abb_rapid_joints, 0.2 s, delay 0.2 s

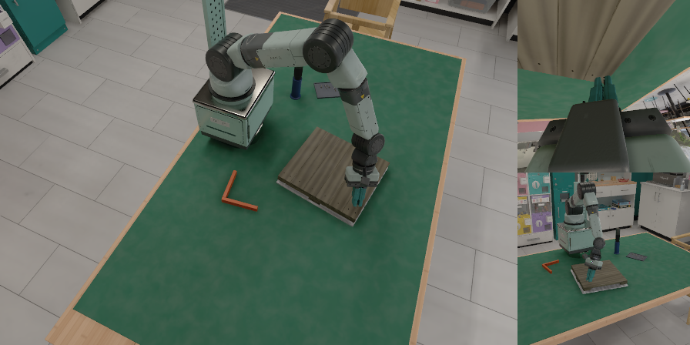R joints 12 55 5 99 -68 27 -61, 527 -184 79, 17 -39 -91, 91 40 0, 6. Camera 463 -848 1108, -23 51 -83, 91 41 0
MoveAbsJ [11.7,55.4,5.2,99.4,-68.0,27.1,-60.8], vmax, fine, tool0;
g_MoveTo 6.1;

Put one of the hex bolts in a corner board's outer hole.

MoveAbsJ [12.2,56.2,5.0,98.6,-68.2,26.8,-61.3], vmax, fine, tool0;
g_MoveTo 0.0;
